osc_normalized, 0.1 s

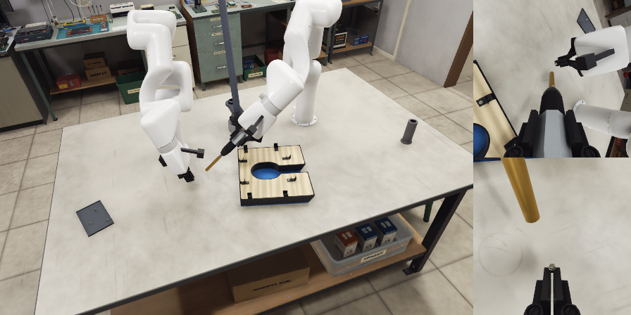R 363 -319 105, 11 30 -95, 94 -35 0, 2. L 397 -120 248, -14 -69 -71, -52 -56 65, 29. Camera 1276 -384 923, -74 21 -64, 32 95 -6

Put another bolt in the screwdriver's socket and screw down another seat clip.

[-0.003, 0.033, -0.003, 0.035, -0.005, 0.057, 0.97, 0.000, 0.000, 0.000, 0.000, 0.000, 0.000, 0.98]
